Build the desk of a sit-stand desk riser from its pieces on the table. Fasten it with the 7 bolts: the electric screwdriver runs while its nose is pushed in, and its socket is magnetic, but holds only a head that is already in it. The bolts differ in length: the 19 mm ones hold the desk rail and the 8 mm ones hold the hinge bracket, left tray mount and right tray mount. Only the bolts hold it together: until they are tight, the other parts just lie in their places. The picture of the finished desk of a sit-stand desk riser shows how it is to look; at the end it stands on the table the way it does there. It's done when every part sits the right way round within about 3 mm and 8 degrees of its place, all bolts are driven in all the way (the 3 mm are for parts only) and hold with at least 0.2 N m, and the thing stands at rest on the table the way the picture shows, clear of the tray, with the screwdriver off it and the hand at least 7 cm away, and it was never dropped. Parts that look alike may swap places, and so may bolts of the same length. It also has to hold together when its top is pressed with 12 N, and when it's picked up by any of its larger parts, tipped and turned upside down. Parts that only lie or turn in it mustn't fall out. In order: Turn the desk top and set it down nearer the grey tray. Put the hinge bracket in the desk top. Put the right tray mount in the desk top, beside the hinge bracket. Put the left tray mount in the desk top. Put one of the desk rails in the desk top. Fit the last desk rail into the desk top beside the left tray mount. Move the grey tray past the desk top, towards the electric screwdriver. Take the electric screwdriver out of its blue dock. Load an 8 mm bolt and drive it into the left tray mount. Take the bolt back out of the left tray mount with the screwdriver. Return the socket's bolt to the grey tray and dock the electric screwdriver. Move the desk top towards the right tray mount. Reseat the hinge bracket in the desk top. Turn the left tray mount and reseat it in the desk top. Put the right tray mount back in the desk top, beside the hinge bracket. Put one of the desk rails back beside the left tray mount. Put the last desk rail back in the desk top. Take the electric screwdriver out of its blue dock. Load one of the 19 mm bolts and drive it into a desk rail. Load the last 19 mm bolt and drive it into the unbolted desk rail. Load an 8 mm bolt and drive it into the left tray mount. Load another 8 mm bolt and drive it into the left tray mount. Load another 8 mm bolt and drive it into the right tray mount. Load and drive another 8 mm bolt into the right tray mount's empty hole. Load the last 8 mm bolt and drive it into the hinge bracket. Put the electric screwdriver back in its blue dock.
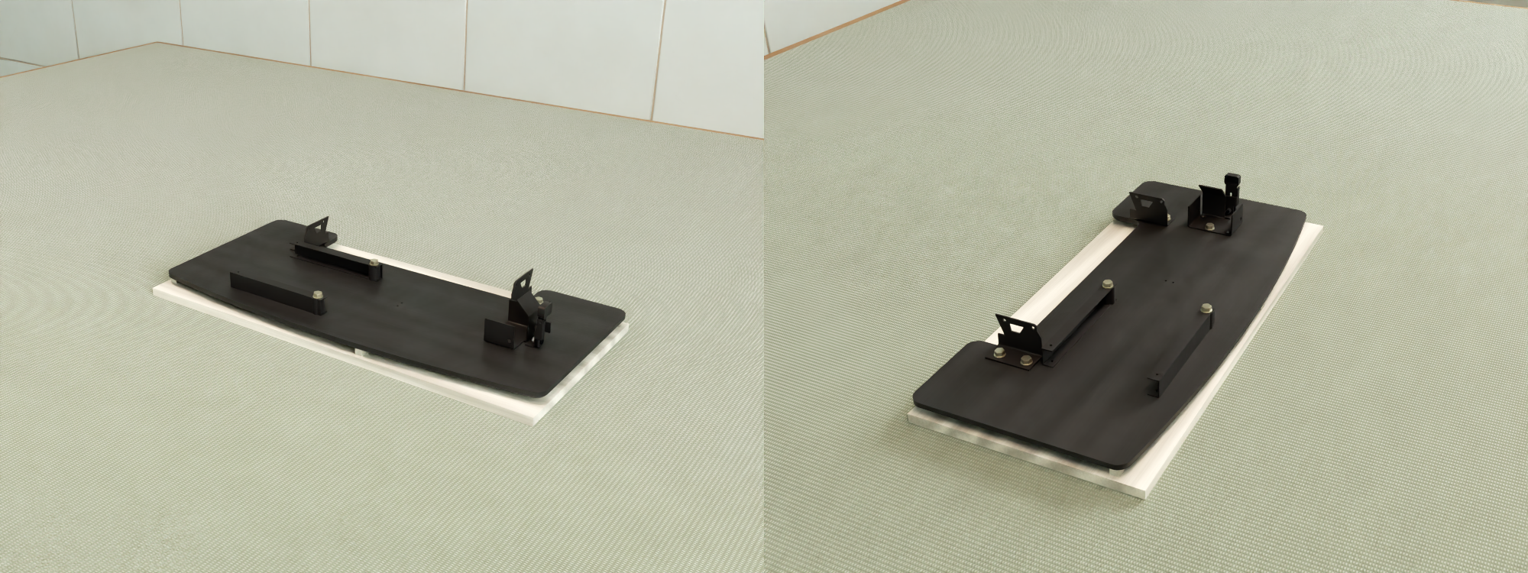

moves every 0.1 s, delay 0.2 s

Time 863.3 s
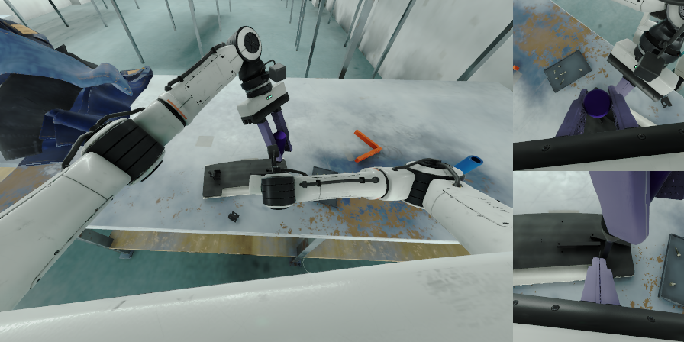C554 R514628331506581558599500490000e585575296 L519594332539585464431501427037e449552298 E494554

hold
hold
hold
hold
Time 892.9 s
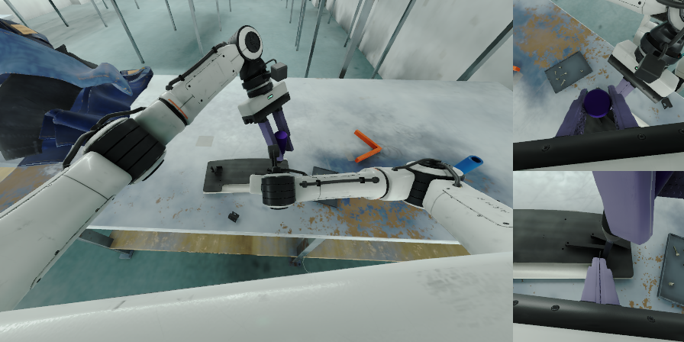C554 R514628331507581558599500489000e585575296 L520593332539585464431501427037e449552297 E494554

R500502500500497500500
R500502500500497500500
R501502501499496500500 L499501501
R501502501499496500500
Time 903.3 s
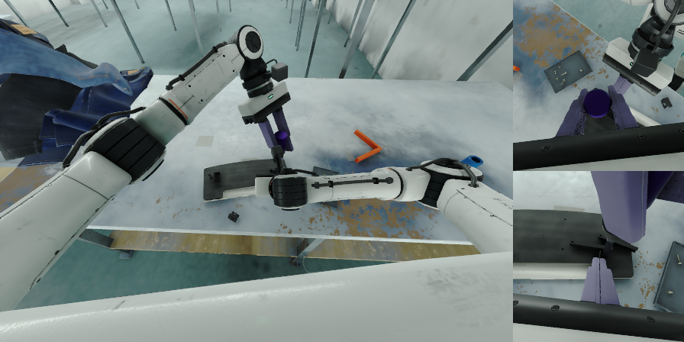C554 R515628331499581558600500501000e590573295 L520593332539585464431501427037e449552298 E494554

hold
hold
hold
hold
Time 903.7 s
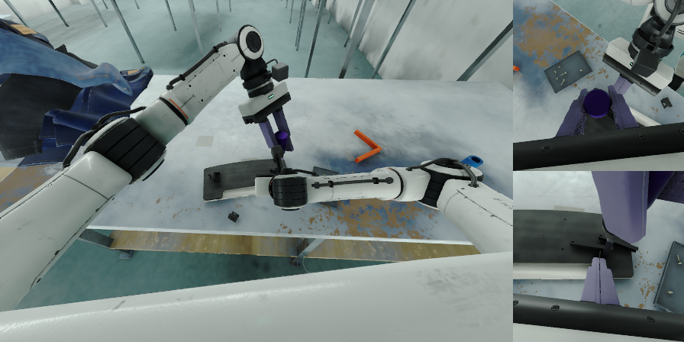C554 R515628331499581558600500502000e590573295 L520593332539585464431501427037e449551298 E494554

hold
hold
hold
hold
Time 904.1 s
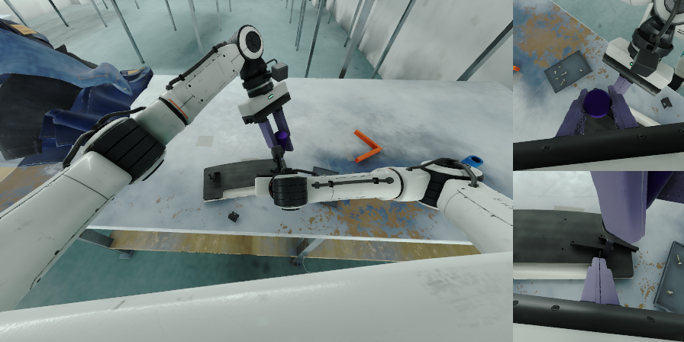C554 R515628331499581558600500502000e590573295 L520593332539585464431501427037e449552298 E494554

hold
hold
hold
hold
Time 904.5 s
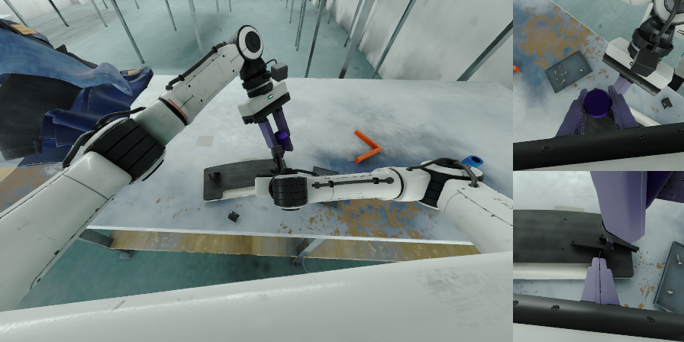C554 R515628331499581558600500502000e590573294 L520593332539585464431501427037e449552297 E494554

hold
hold
hold
hold
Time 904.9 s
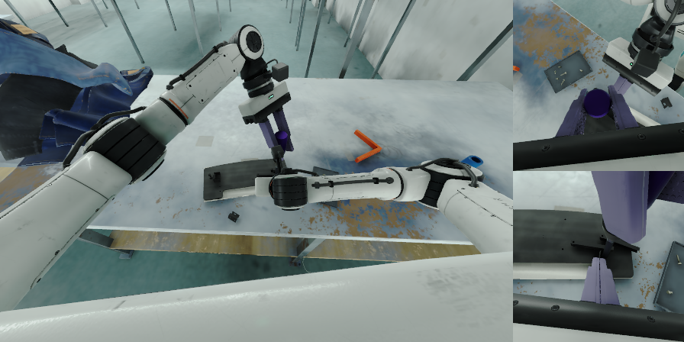C554 R515628331499581558600500502000e590573295 L520593332539585464431501427037e449551298 E494554

hold
hold
hold
hold
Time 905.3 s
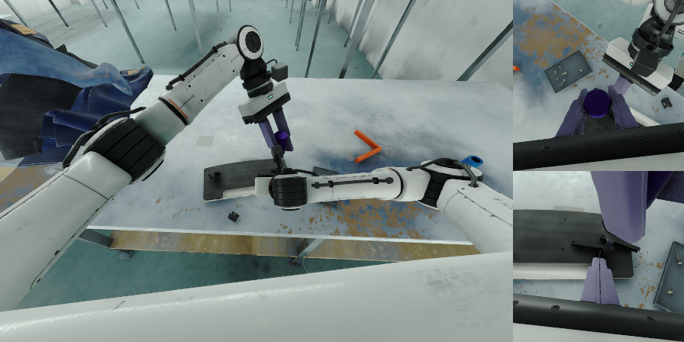C554 R515628331499581558600500501000e590573295 L520593332539585465431501427037e449552297 E494554

hold
hold
hold
hold
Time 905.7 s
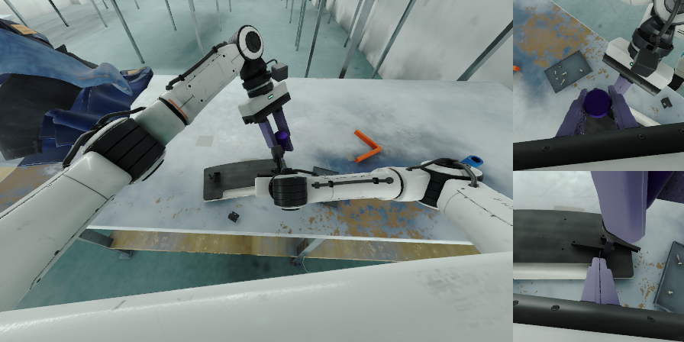C554 R515628331499581558600500502000e590573295 L520593332539585465431501427037e449552298 E494554

hold
hold
hold
hold
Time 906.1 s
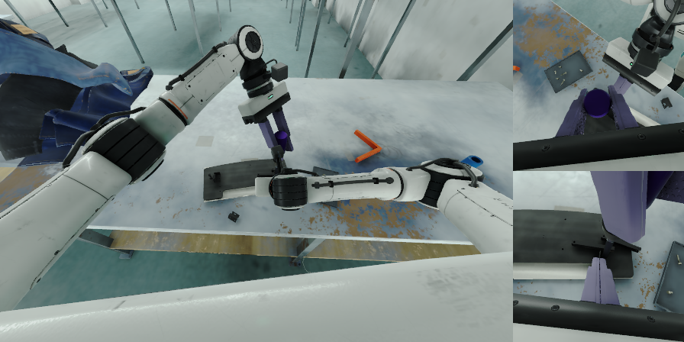C554 R515628331499581558600500502000e590573295 L520593332539585465431501427037e449552298 E494554

hold
hold
L499501501501500503490
L500501500501500503490
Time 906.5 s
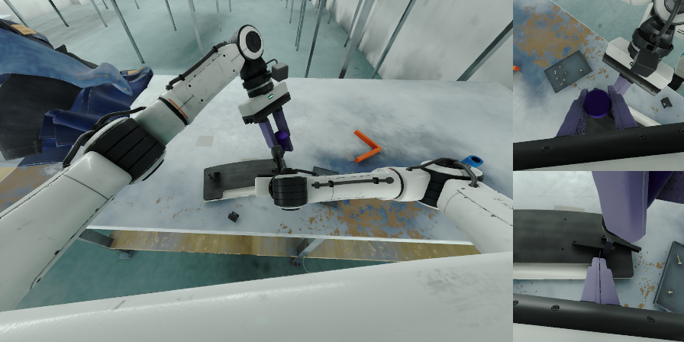C554 R515628331499581558600500502000e590573295 L520593332539585465431501427036e449551298 E494554

L499501501501500503490
L500501501501500503490
hold
hold
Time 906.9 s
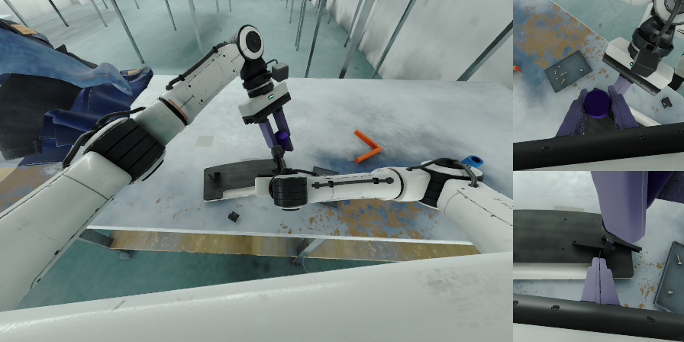C554 R515628331499581558600500502000e590573295 L520593332539585465431501427037e449552298 E494554

L500502500
L499502500500500502500
L499501500
hold
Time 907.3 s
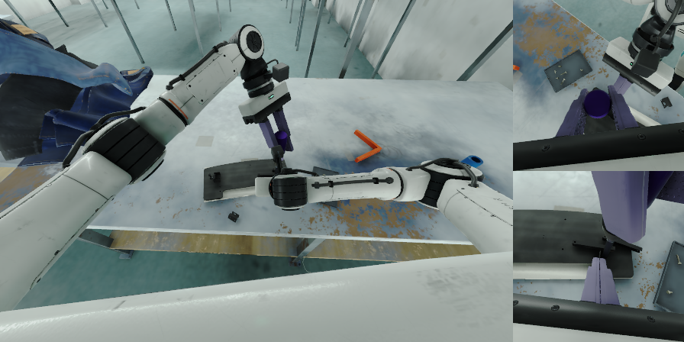C554 R515628331499581558600500501000e590573295 L520593332538586465431501427037e449552298 E494554

hold
hold
L499501500500500502500
hold
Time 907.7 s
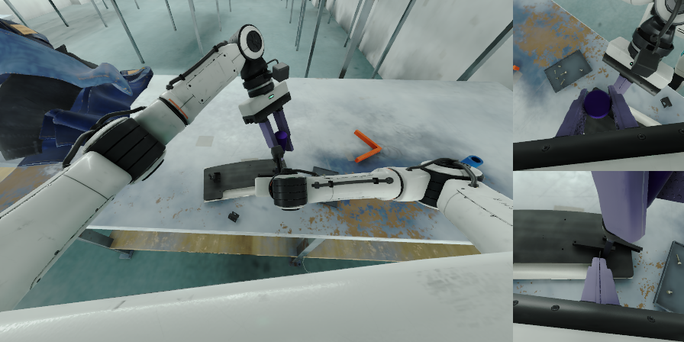C554 R515628331499581558600500501000e590573295 L520593332538586465431501427037e449551298 E494554

L500501500
hold
hold
L500502500
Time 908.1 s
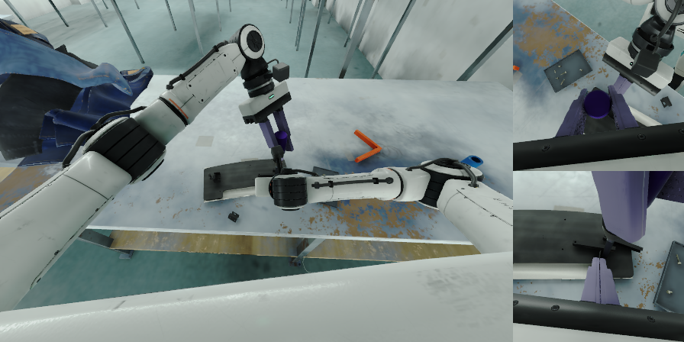C554 R515628331499581558600500501000e590573295 L519593332538586465431501428037e449551298 E494554

L500501500
hold
hold
hold
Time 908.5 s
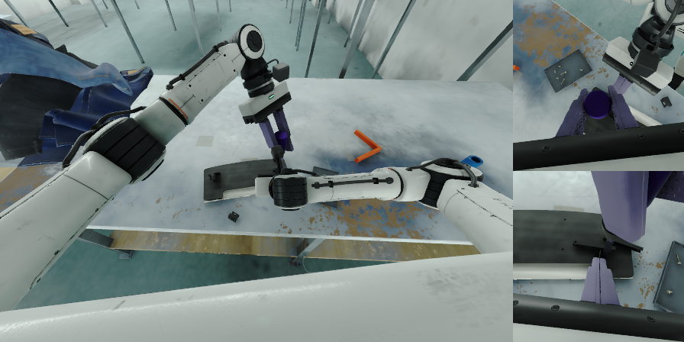C554 R515628331500581558600500501000e590573295 L520593332538586465431501427037e449551298 E494554

hold
hold
hold
hold
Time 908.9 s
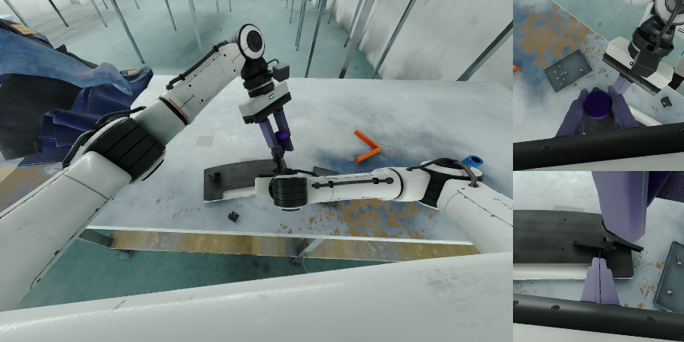C554 R515628331500581558600500501000e590573295 L520593332538586465431501427037e449551298 E494554

L499501501500500502490
L500501501500500502490
L500501501500500502490
L500501500500500502490
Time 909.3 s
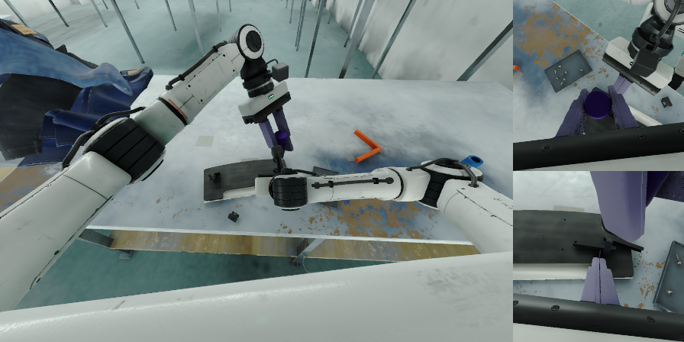C554 R515628331500581558600500501000e590573295 L519593332538586465431501427037e449552298 E494554

hold
hold
hold
hold
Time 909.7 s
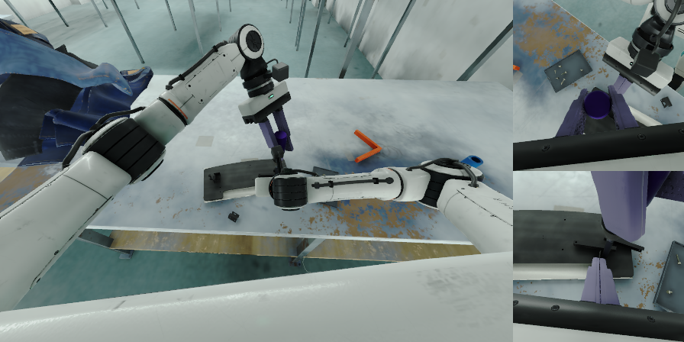C554 R515628331500581558600500501000e590573295 L520593332538586465431501427037e449552298 E494554

hold
hold
hold
hold
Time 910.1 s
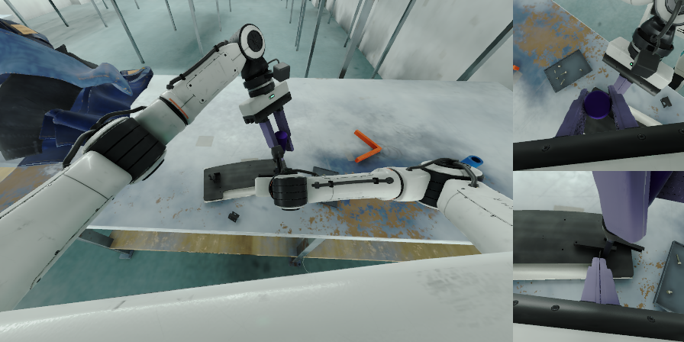C554 R515628331500581558600500501000e590573295 L520593332538586465431501427037e449551298 E494554

hold
hold
hold
hold
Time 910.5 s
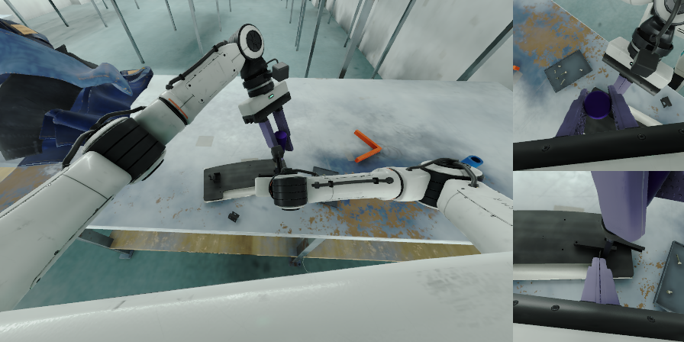C554 R515628331499582558600500501000e590573295 L520593332538586465431501427037e449551298 E494554

hold
hold
hold
hold
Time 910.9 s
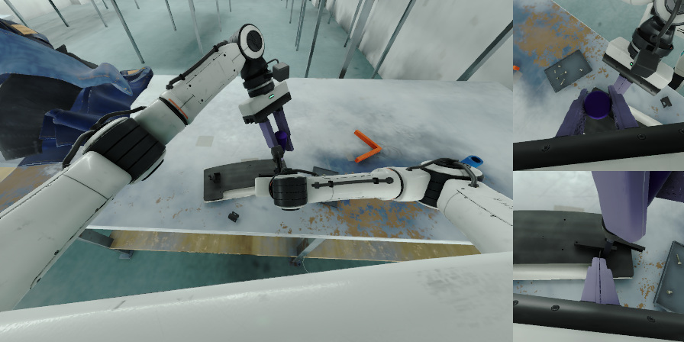C554 R515628331499581558600500501000e590573295 L520593332538586465431501427037e449551298 E494554

hold
L499502501500500501490
L500502501500500502490
L500501501500500502490
